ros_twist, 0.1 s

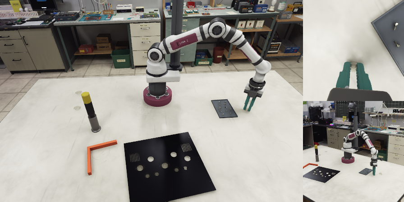R 142 477 18, 0 0 -100, -62 -79 0, 11. Camera 883 -28 675, -78 -1 -62, 2 100 -3

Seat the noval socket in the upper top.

twist: {linear: {x: 0.044, y: -0.041, z: 0.100}, angular: {x: -0.04, y: 0.00, z: 0.13}}
gripper: {position: 0.000}
